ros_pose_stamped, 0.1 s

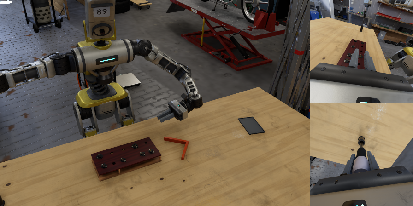R 400 -625 1016, 1 1 -100, 50 -87 0, 34. L 400 151 944, 0 -98 -19, -100 0 1, 17. Base. Camera 1406 -425 1794, -74 40 -55, 47 88 0
right_pose: {position: {x: 0.4001, y: -0.6245, z: 1.0156}, orientation: {x: -0.966, y: -0.258, z: -0.007, w: 0.003}}
right_gripper: {position: 0.0340}
left_pose: {position: {x: 0.4000, y: 0.1506, z: 0.9438}, orientation: {x: 0.548, y: -0.543, z: 0.448, w: 0.451}}
left_gripper: {position: 0.0171}
base: {forward: 0.0000, left: 0.0000, turn_left: 0.000}

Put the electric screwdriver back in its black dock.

right_pose: {position: {x: 0.3992, y: -0.6244, z: 1.0154}, orientation: {x: -0.966, y: -0.258, z: -0.007, w: 0.002}}
right_gripper: {position: 0.0246}
left_pose: {position: {x: 0.3995, y: 0.1506, z: 0.9437}, orientation: {x: 0.548, y: -0.543, z: 0.449, w: 0.451}}
base: {forward: -0.0002, left: 0.0000, turn_left: 0.000}
